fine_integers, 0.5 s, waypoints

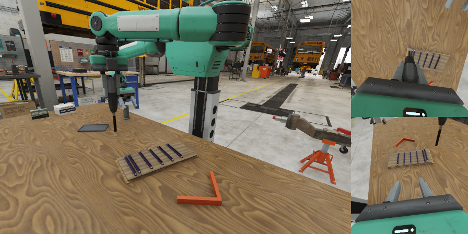R 438 -134 925, 17 80 -57, 98 -21 0, 51. L 617 21 1046, 0 0 -100, -96 28 0, 30. Base. Camera 907 553 1155, -74 -59 -33, -64 77 4
43836,-13375,92535,-18399,-14839,-9590,5055,61662,2097,104569,-18818,25101,3,2993,0,0,0

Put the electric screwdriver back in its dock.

43792,-13561,92518,-18383,-14828,-9605,5055,61612,1874,104682,-18800,25098,14,1977,-2082,-14784,4
